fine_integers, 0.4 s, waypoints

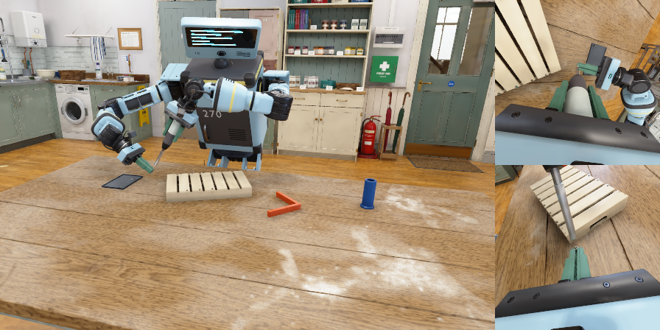R 501 -179 62, -1 79 -62, 100 1 0, 2. L 502 -80 208, 0 -51 -86, 1 -86 51, 35. Base. Camera 1623 489 491, -93 -22 -31, -24 97 2
50085,-17933,6211,-16658,-16866,-8071,177,50239,-8048,20821,26081,98,-47,3534,0,0,0

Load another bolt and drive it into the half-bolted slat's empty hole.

50056,-17886,6208,-16630,-16881,-8162,0,50114,-8320,20346,26071,93,-39,2535,-45,30,-5
